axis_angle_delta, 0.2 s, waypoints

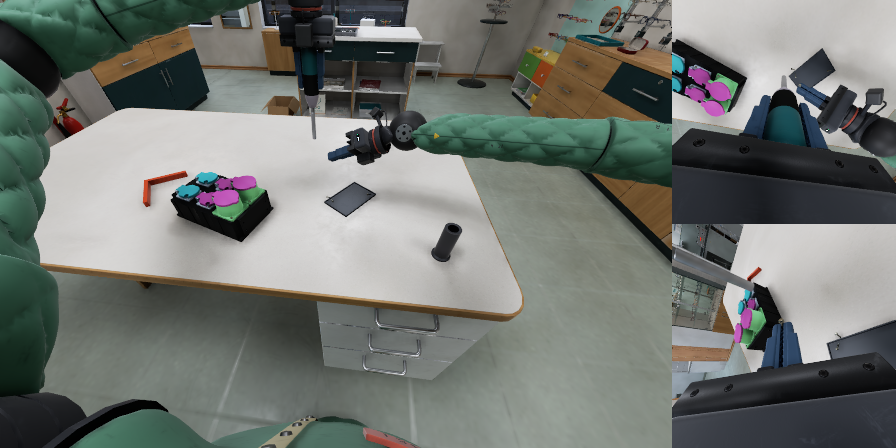R 751 89 162, 16 87 -47, 63 -46 -63, 2. L 781 144 337, 0 0 -100, -1 -100 0, 36. Base. Camera 145 10 524, 69 8 -72, 12 -99 0

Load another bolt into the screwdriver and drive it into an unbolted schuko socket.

right position: 1.1 0.9 0.3; rotation: 0.29 -0.88 0.38 15.9; gripper: 0.3
left position: -0.1 0.0 0.2; rotation: -0.37 -0.64 0.67 0.2; gripper: 2.9
base: 0.0 0.0 0.0
